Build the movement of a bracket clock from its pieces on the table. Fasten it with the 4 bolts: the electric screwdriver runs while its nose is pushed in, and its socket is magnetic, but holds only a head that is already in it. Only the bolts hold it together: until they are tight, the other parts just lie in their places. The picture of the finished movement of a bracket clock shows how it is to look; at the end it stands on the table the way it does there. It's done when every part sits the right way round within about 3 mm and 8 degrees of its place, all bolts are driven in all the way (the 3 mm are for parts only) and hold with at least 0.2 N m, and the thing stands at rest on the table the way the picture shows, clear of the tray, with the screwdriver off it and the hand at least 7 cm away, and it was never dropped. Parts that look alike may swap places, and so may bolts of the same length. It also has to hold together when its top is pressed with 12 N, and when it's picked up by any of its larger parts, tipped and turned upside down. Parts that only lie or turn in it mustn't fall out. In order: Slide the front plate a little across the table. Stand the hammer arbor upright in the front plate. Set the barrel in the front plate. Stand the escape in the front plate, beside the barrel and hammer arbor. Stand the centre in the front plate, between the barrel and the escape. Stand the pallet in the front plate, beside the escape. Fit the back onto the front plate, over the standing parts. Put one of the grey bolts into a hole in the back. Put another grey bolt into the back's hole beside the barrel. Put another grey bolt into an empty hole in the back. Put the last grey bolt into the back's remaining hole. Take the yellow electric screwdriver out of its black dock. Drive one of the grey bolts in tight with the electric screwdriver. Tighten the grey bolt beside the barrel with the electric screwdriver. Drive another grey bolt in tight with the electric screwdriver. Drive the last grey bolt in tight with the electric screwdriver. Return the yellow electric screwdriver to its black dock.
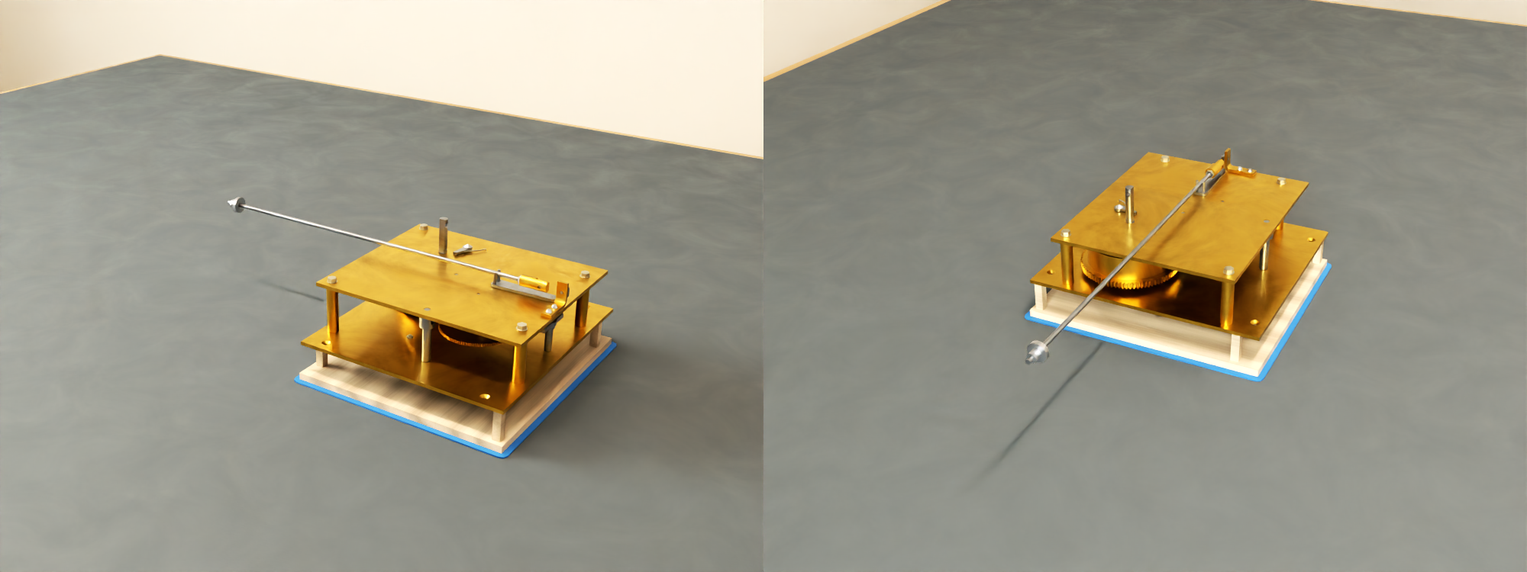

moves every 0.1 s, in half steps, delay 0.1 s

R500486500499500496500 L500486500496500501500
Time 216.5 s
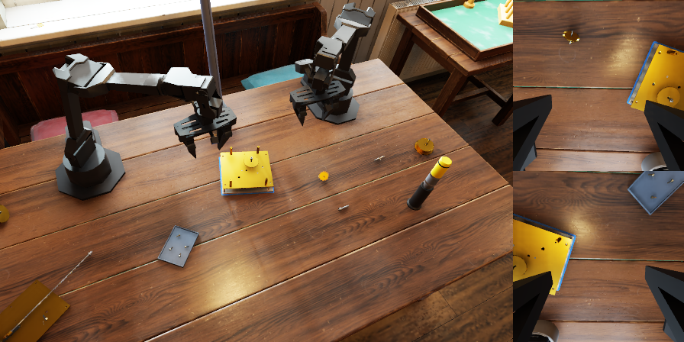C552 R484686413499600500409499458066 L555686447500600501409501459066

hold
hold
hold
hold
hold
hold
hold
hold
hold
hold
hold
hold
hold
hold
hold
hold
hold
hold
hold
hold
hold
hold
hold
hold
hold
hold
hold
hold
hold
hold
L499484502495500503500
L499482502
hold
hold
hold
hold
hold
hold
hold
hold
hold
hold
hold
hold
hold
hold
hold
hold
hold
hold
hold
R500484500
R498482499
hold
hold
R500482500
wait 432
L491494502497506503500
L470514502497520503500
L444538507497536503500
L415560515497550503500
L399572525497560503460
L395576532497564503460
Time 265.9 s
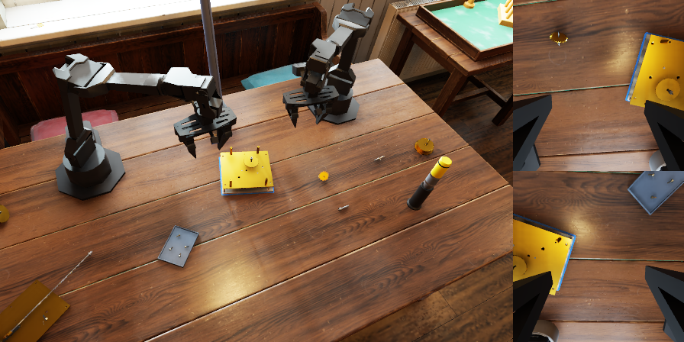C552 R484686413499600500409499458066 L551689447500600500405500469066

L397576539497564503460
L398578546495562505467
L402580551495562505500
L410584553495558505500
L426586549497552503500
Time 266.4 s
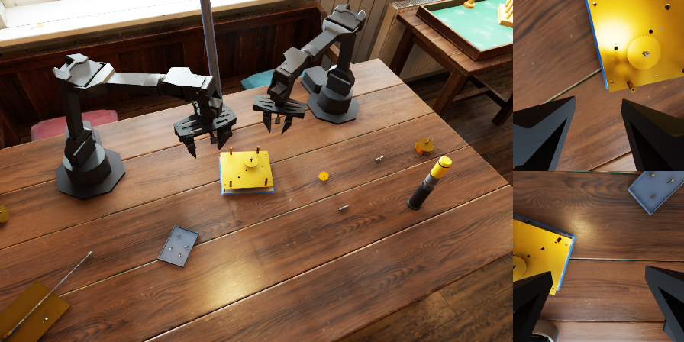C552 R484686413499600500409499458066 L529707455497600499402498517028

L448586535497536503500
L470578518499522502500
L488566507
L498550501499504502500
hold
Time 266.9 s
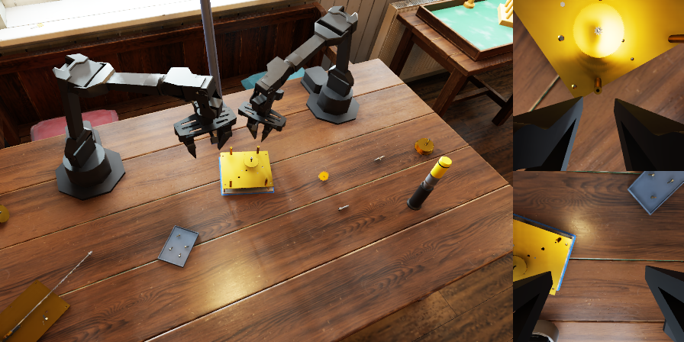C552 R484686413499600500409499458066 L519723462496600499409497541022

L498508499497500503500
L497490497
L497482495495498505500
L497480495
hold
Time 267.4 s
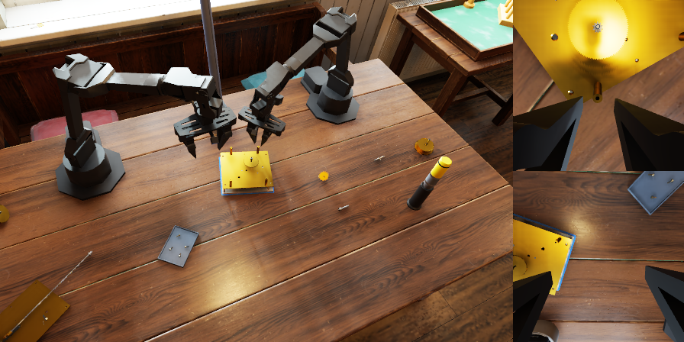C552 R484686413499600500409499458066 L519728462496600499409497542022

L497480497497500503500
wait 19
L497486495
L498508493497500503500
L498532491499500502500
L498548491
L500552492
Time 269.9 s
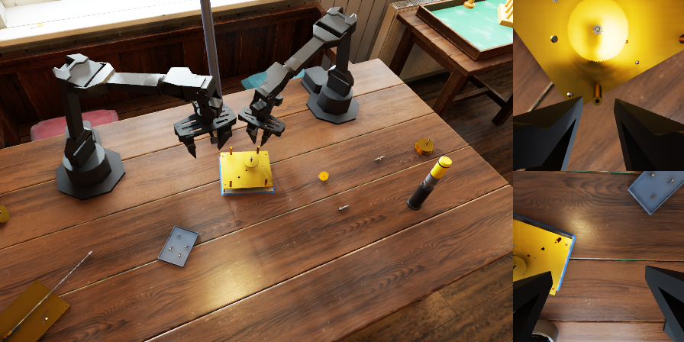C552 R484686413499600500409499458066 L519730462495600498409497542022

L500542494
L499530496
L499516498
hold
L497492497497500503500
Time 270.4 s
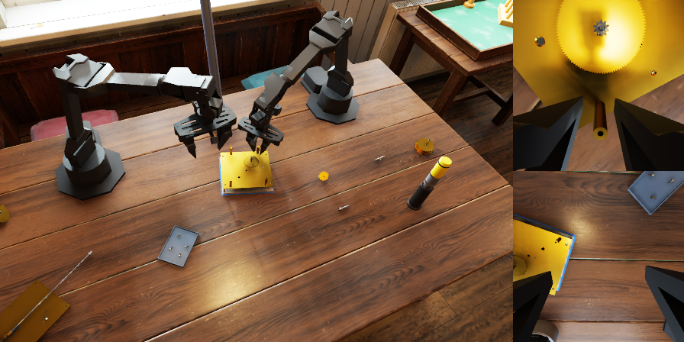C552 R484686413499600500409499458066 L519739461496600499409497542022

L495484496
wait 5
L495482496495500503478
hold
hold
L493482496496500505500
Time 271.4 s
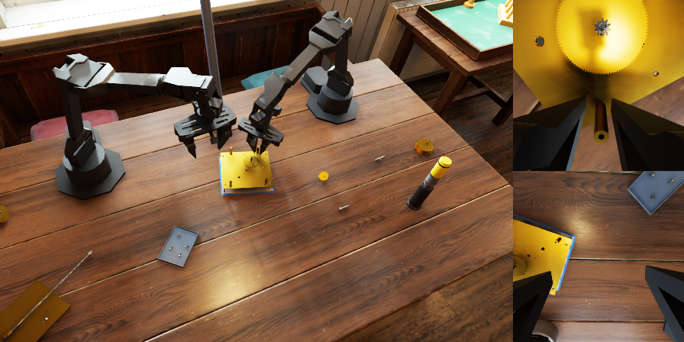C552 R484686413499600500409499458066 L519739461496600499409497542013

hold
hold
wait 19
L501472490495504505500
L505456483493510504500
L518454474493518504500
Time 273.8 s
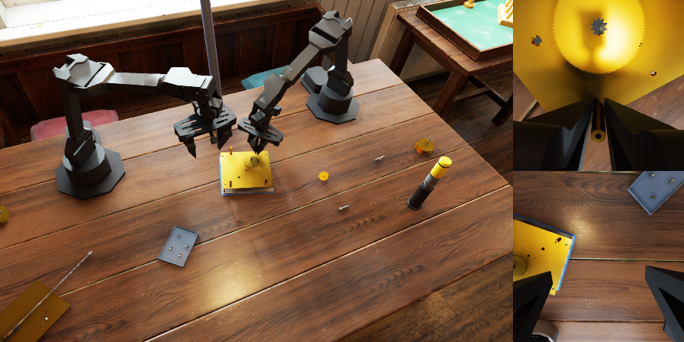C552 R484686413499600500409499458066 L519739461496600499409497542007

L535456464493524504500
L547464451493526502500
L560472436494524500500
L568478424494520500500
L575482413494518500500
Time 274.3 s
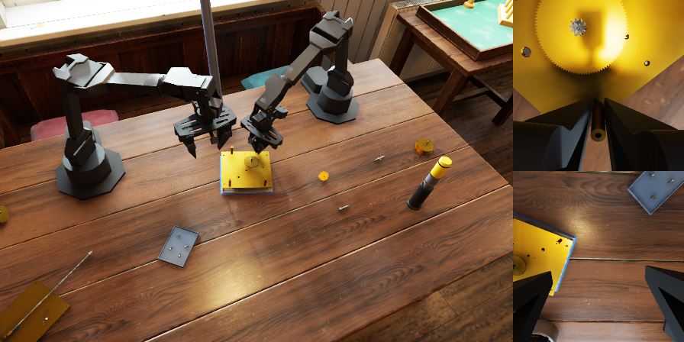C552 R484686413499600500409499458066 L520739461496600500422497562007

L580490408494508500500
L582502409
L584506410492484500500
hold
L582498409
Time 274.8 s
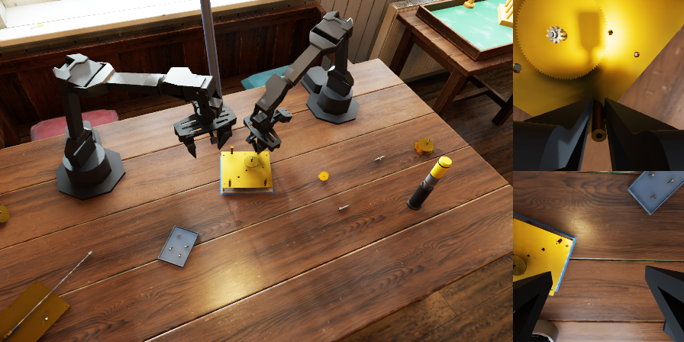C552 R484686413499600500409499458066 L520739461495600501434496575008

L579490406490474499500
L579486406
hold
hold
hold
hold
hold
L568486415489478501500
L542484441491484502500
L512482472495494503500
L499480489495498503500
L495480495497500503500
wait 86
L495482495
hold
hold
hold
hold
hold
hold
hold
hold
hold
hold
hold
hold
hold
hold
hold
hold
hold
hold
L493474494496500505500
L492460491494500507500
L490450491
L490444491
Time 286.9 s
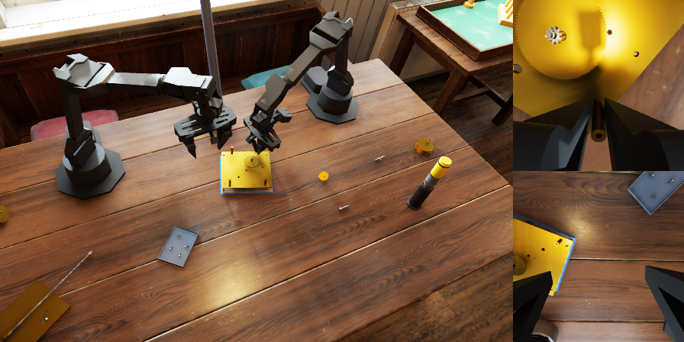C552 R484686413499600500409499458066 L520739461495600501435496576008

L490438491
L490440491
L490440491
L489444488
L489452488
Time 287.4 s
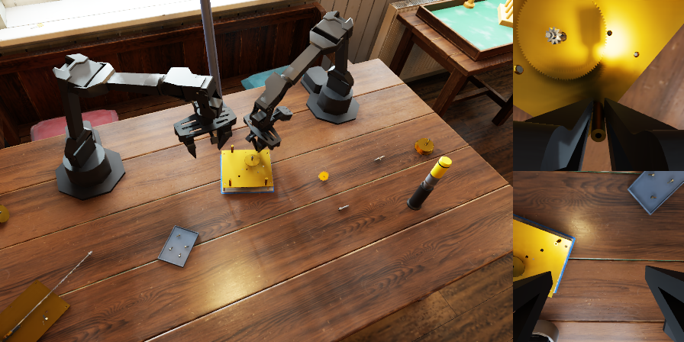C552 R484686413499600500409499458066 L520737461497600502435496576007

L490462491491500508500
L492464491
hold
L492466491
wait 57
L498464487492504506500
L508462479492510506500
L518466472492518506500
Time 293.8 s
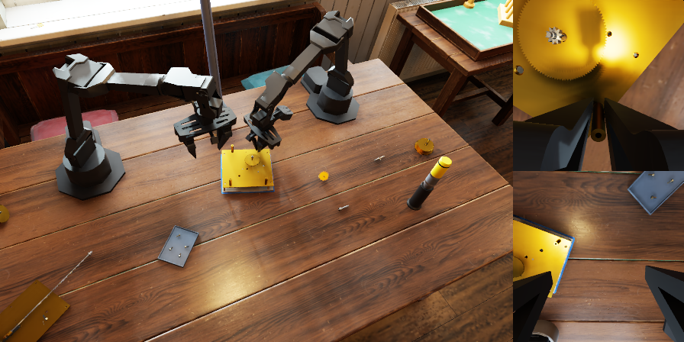C552 R484686413499600500409499458066 L520736461496600502435496576007

L526474468493520504500
L526478466493520502500
L523480463493520502500
L521482462495520503500
L521484462495520503500
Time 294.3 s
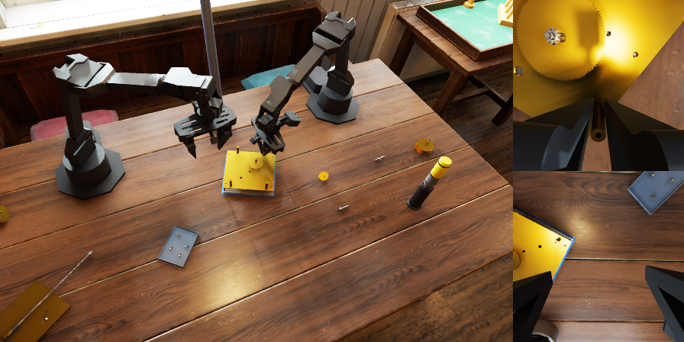C552 R484686413499600500409499458066 L525737457497600502447497585007

L517486461495520503500
L513490460493518504500
L508496465493514504500
L503502476
L496504486495502505500
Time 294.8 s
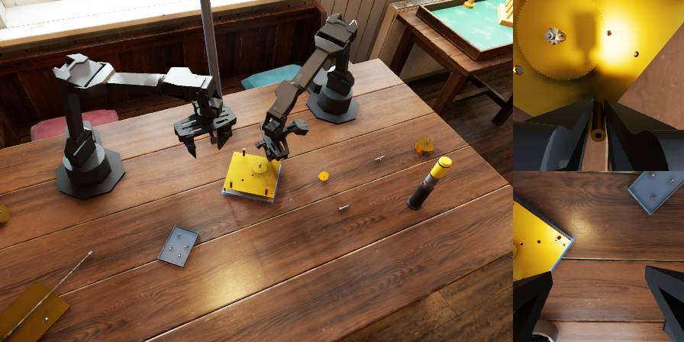C552 R484686413499600500409499458066 L530738452497600501459498591007

hold
L493492494496500505500
L494480492495500505500
L492476491494500507500
L493474490
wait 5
L492476491495500505500
L493476494
hold
L493476494495500503514
hold
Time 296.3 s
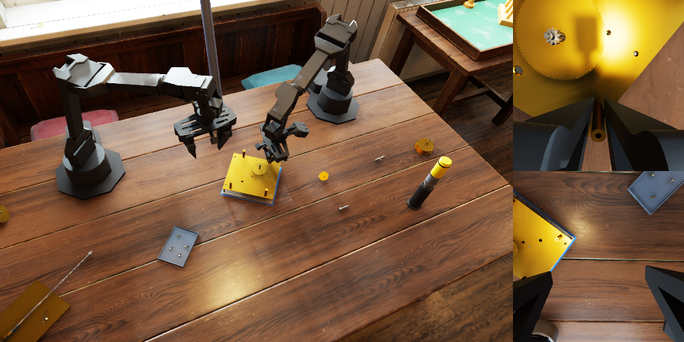C552 R484686413499600500409499458066 L530739451497600500460498592007

hold
L491476493495500505500
L491476493
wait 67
L493474494
L491448493
R500488500500498494500 L492414491492500506500
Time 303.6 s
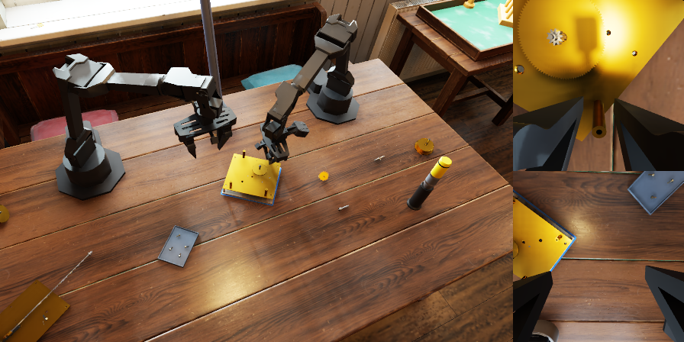C552 R484686413499600500409499458066 L530738451497600500460499592021

R510500501506482493500 L494376484487500509500
R522518504512462493500 L498348477480502511500
R530530504519446491500 L504336470475502514500
R534538505522440490500 L512334466471502515500
R534536505521440485500 L518332468468500516500
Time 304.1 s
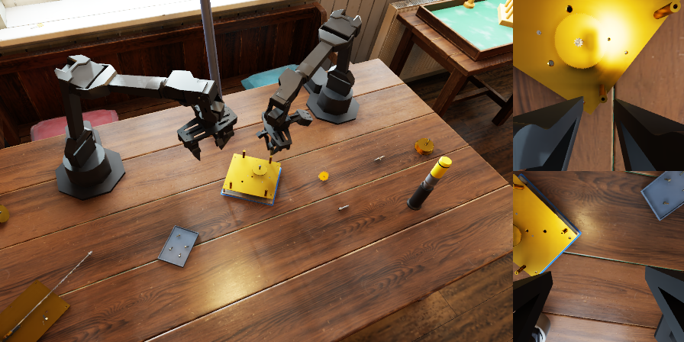C552 R485688413500600504415502447066 L530725450495600497460501592021

R533532507521440483494 L521332471468498518500
R534530505521442479500 L524336480468498518500
R536530504521442477500 L530340488466498517500
R535528502520442474500 L539342494466498515500
R533528501518442472500 L545344494468498512500
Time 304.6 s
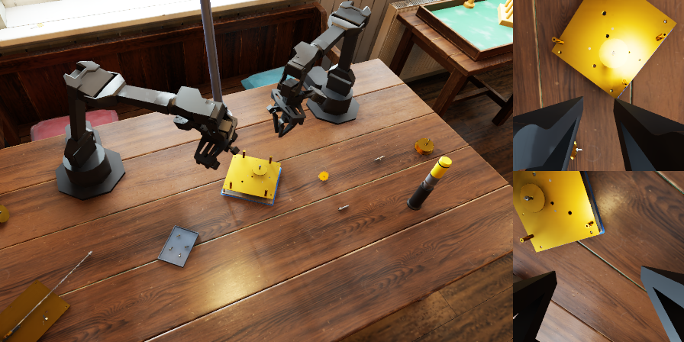C552 R493697415505598521451521415060 L534696445487597479459514590021

R533526501517444470500 L555364476474496503500
R533526501518446468500 L565388454479494494500
R535526500516448465500 L579422429488490484500
R536526498517448461500 L588454411494486476500
R537526496514450458500 L598478403502482471500
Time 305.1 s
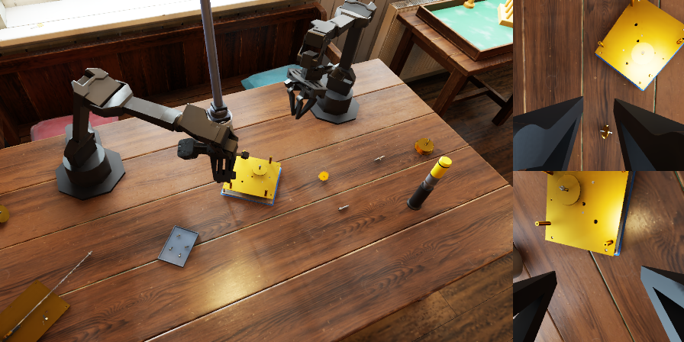C552 R498703415510593535491536407060 L542676440486593466458526587021

R537526494515450456500 L604486405506482471500
R538524492511454455500 L604500413510482472500
R536522490509454453500 L602516421514482473500
R537518486508458450500 L582542432517482476500
R538518484507458448500 L563566441523486479500
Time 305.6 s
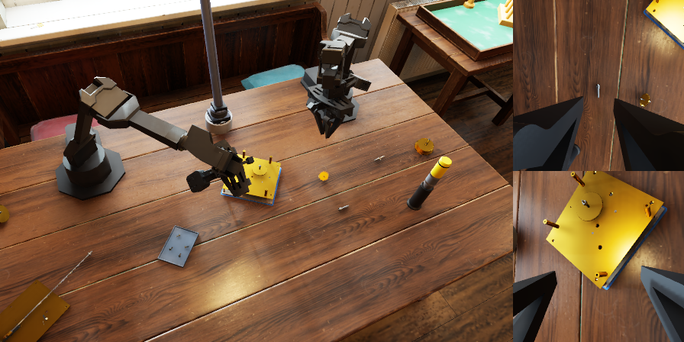C552 R506710414521584550541539417060 L563676421510595472455530584021

R537518479505462445500 L543588452524490482500
R538518477501464444500 L532602461526492482500
R534516474499468444500 L530608469525494484500
R532514476498472448500 L532610474527494487500
R524508482498482462500 L534610476527494487500
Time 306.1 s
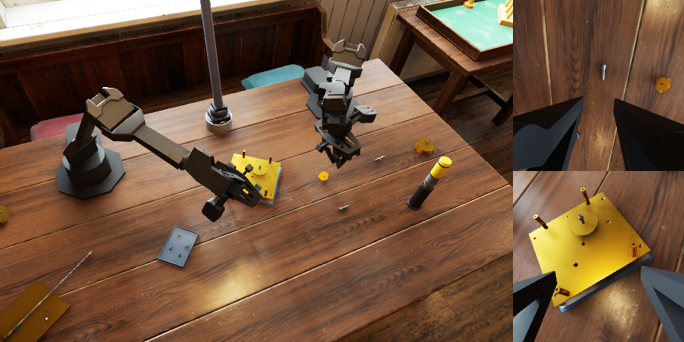C552 R512715411532574559572522434060 L572693412524596489452522585021

R516498488500492477500 L534610476527494487500
R507484496499498489500 L533612480524494488500
R504472499 L532608484522496490500
R504470499498500493500 L532582488
L531554494502498499500
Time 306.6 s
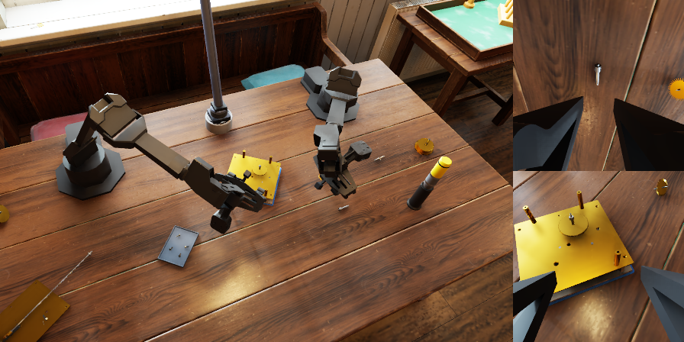C552 R515718408539568562582506443060 L578720408534593512450507586021

L527534501496498501500
L521524506
L513494504
L506474500
L503472497491500502500
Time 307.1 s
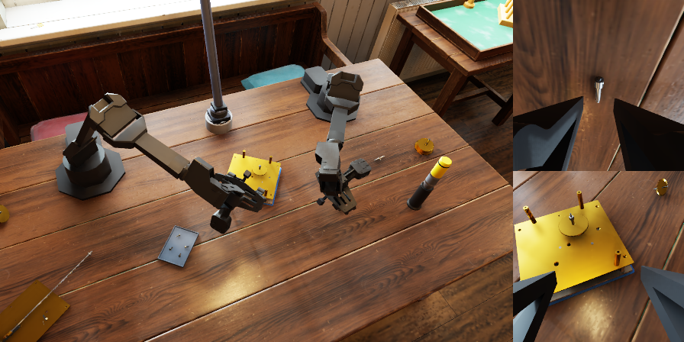C552 R515718408539568562582506443060 L583735409535592517450504586021

L501474496
L500472494494500500500
L500470494
hold
hold
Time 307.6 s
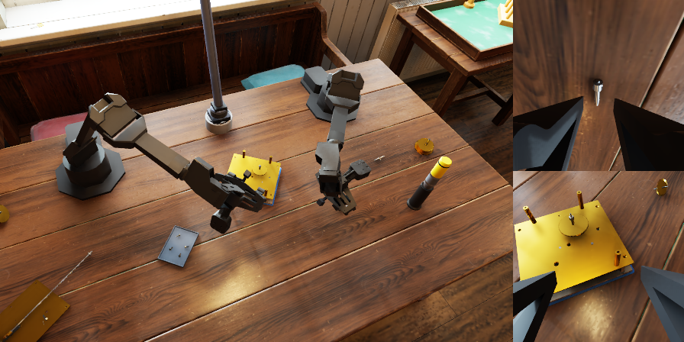C552 R515718408539568562582506443060 L583736409535592517450503586021

hold
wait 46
L502476494
L510486495491498502500
L518500497
L525510499
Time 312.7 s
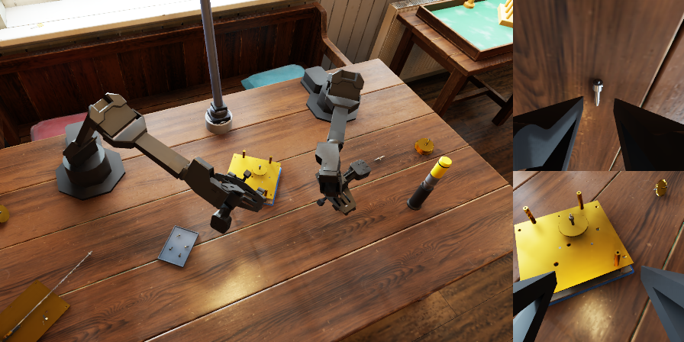C552 R515718408539568562582506443060 L583738409535592517450503586021

L527508499
L523500500489498503500
L517490499
L509478496
L504470495
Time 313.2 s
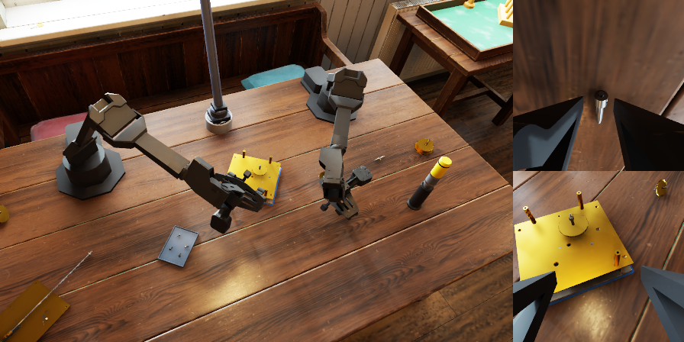C552 R515718408539568562582506443060 L588746411535592517449503586021

L500472494491498502500
L498474493494498500500
hold
hold
hold
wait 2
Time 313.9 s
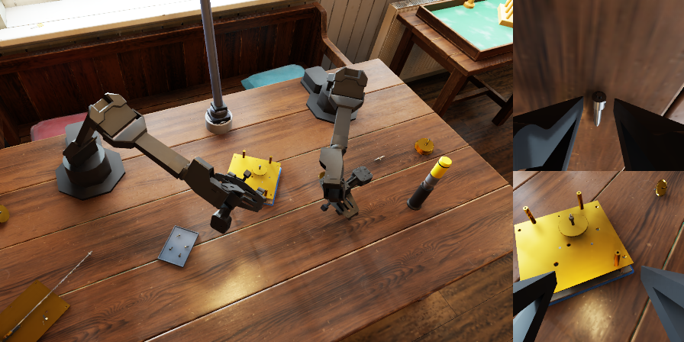C552 R515717408539568562582506443060 L588747412535592517448503586021

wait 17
L497474489493500502500
L495474488
L496474486491500504500
hold
hold
L496474491
L498472491494500500500
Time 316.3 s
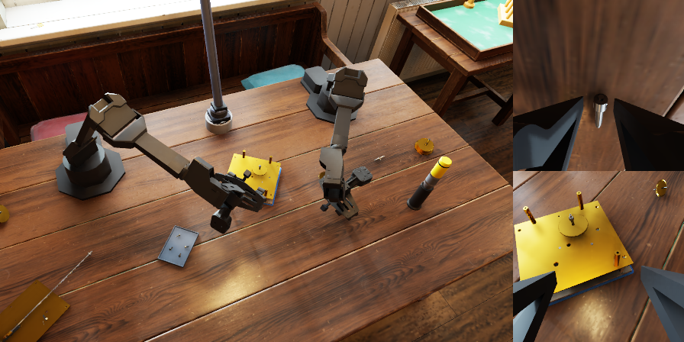C552 R515717408539568562582506443060 L588747411534593516449504586021

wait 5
L498474491
L500482492496500499500
L502488494498500499500
L502490494
L500490494
L498482491496500501500
L497474489494500500500
L497472489
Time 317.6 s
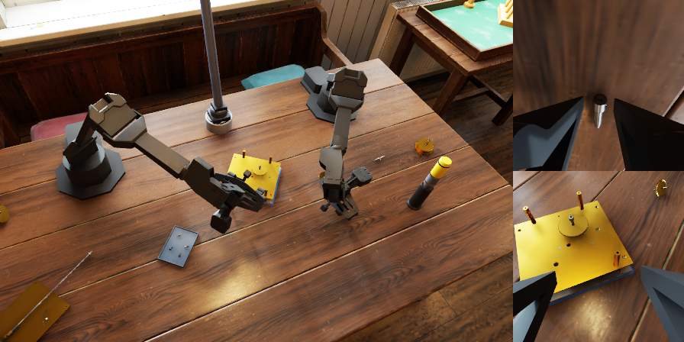C552 R515717408539568562582506443060 L588747411534592517448503586021

hold
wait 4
L498482491
L500490494498500499500
L502492494
hold
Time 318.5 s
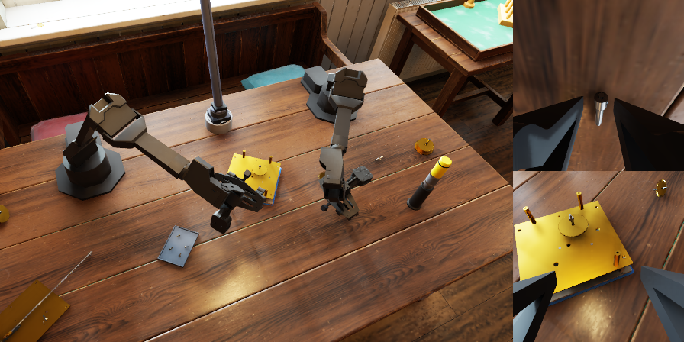C552 R515717408539568562582506443060 L588746411534592517448503585021

L500486492
L499478489494502500500
L499476489
L499476489
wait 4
L498480491
L498486493496500501500
L498490493
L497492495
L498488493
L498480493496500501500
L496476493
hold
